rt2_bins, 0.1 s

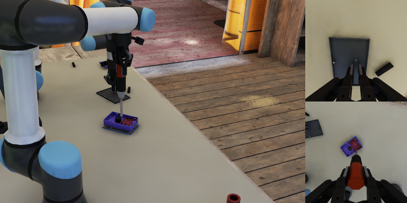R 391 -20 283, 1 0 -100, 17 -99 0, 32. L 485 312 43, 1 -3 -100, 93 38 0, 10. Camera -116 -1371 876, 39 80 -45, 91 -41 4

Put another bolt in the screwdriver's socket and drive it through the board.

0 128 128 128 128 128 128 187 128 128 127 128 128 129 225
